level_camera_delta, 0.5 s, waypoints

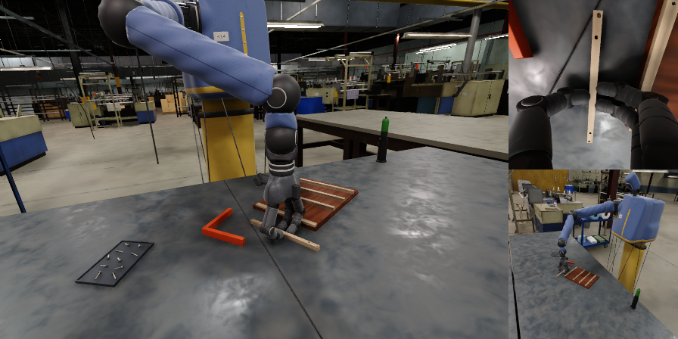R 55 373 557, -1 100 1, 66 0 75, 7, tips 0 -16 158, 15 13 159, -15 13 159. Base. Camera 374, -2 31 95, 100 6 0

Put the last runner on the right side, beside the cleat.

R505465510500500500493t500503499i500498500m500498499 B500500500
